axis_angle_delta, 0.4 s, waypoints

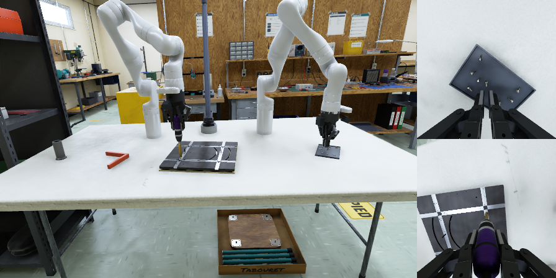R 442 -117 175, 0 0 -100, -27 -96 0, 31. L 363 550 46, 0 0 -100, 99 14 0, 7. Camera 1373 41 430, -94 -3 -33, -2 100 -4

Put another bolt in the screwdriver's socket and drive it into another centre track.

right position: 0.0 0.2 0.1; rotation: -0.28 -0.81 -0.51 0.1; gripper: 2.1
left position: -0.1 0.4 -1.1; rotation: 0.00 -0.02 1.00 1.5; gripper: 0.9
